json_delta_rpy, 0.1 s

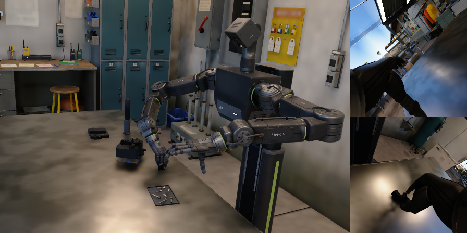R 396 -114 24, -1 0 -100, -37 93 0, 15, tips 12 20 105, 13 59 105, 5 37 62, -8 34 56, -17 33 50. L 543 371 257, 39 -16 -90, -84 34 -43, 81, tips 12 28 93, 18 -106 93, 3 -106 95, -10 -106 92, -25 -102 73. Base. Camera 1024 1227 699, -44 -85 -28, -90 44 6

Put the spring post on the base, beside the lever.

{}
